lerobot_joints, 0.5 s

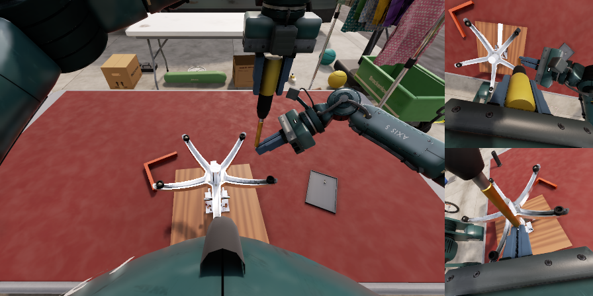R joints 53 48 -57 97 -67 68 -52, 454 -101 233, -9 80 -59, 99 -1 -15, 2. L joints 108 -6 -84 62 -75 102 70, 454 -89 409, -2 1 -100, -1 -100 -1, 34. Torso joints 438. Base. Head 0 47. Camera 109 0 605, 68 0 -73, 0 -100 0
{"right_j1.pos": 53.1, "right_j2.pos": 47.8, "right_j3.pos": -56.5, "right_j4.pos": 97.0, "right_j5.pos": -67.4, "right_j6.pos": 67.5, "right_j7.pos": -51.5, "right_grip.pos": 2, "left_j1.pos": 108.5, "left_j2.pos": -5.9, "left_j3.pos": -84.5, "left_j4.pos": 61.7, "left_j5.pos": -74.6, "left_j6.pos": 102.2, "left_j7.pos": 69.5, "left_grip.pos": 31, "t1.pos": 438.1, "forward.pos": 0.0, "left.pos": 0.0, "turn_left.pos": 0.0, "pan.pos": 0.1, "tilt.pos": 47.1}

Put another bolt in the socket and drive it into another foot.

{"right_j1.pos": 51.7, "right_j2.pos": 49.6, "right_j3.pos": -55.7, "right_j4.pos": 100.9, "right_j5.pos": -71.4, "right_j6.pos": 62.7, "right_j7.pos": -54.8, "right_grip.pos": 0, "left_j1.pos": 107.8, "left_j2.pos": -5.3, "left_j3.pos": -83.3, "left_j4.pos": 62.7, "left_j5.pos": -75.9, "left_j6.pos": 102.5, "left_j7.pos": 52.0, "left_grip.pos": 0, "t1.pos": 438.2, "forward.pos": 0.0, "left.pos": 0.1, "turn_left.pos": 0.0, "pan.pos": 0.1, "tilt.pos": 47.0}
